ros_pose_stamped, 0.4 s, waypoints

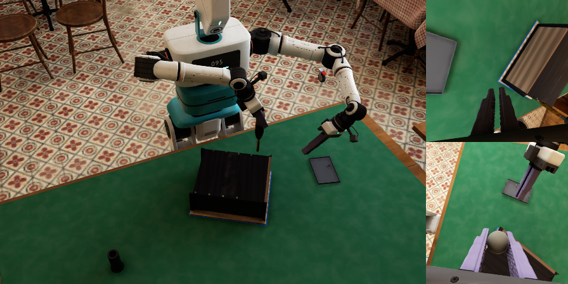R 398 86 1066, 0 42 -91, 100 1 0, 33. L 472 262 907, -19 -58 -79, 28 -80 52, 9. Base. Camera 1446 -502 2160, -66 24 -71, 36 93 -2
right_pose: {position: {x: 0.3976, y: 0.0859, z: 1.0657}, orientation: {x: -0.688, y: -0.694, z: -0.151, w: 0.152}}
right_gripper: {position: 0.0334}
left_pose: {position: {x: 0.4725, y: 0.2623, z: 0.9073}, orientation: {x: 0.941, y: 0.108, z: -0.133, w: 0.293}}
left_gripper: {position: 0.0093}
base: {forward: 0.0000, left: 0.0000, turn_left: 0.000}

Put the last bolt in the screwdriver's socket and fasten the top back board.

right_pose: {position: {x: 0.3974, y: 0.0861, z: 1.0667}, orientation: {x: -0.688, y: -0.694, z: -0.151, w: 0.152}}
right_gripper: {position: 0.0008}
left_pose: {position: {x: 0.4773, y: 0.3130, z: 0.8967}, orientation: {x: 0.899, y: 0.387, z: -0.130, w: 0.159}}
left_gripper: {position: 0.0096}
base: {forward: -0.0001, left: 0.0000, turn_left: 0.000}
